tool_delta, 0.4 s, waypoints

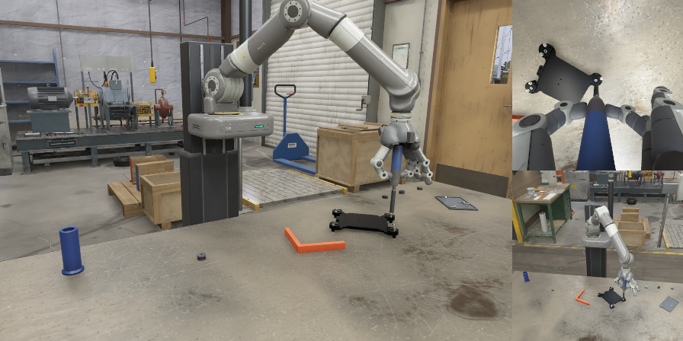R 436 279 1129, 1 100 0, 97 -1 22, 23, tips 0 -26 158, 30 103 173, 0 20 160, -30 95 176. Base. Camera 426, 0 22 98, 100 0 0

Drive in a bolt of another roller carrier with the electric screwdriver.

R500500503500500500486t500516493i500505497m500476486r500501499 B500500500
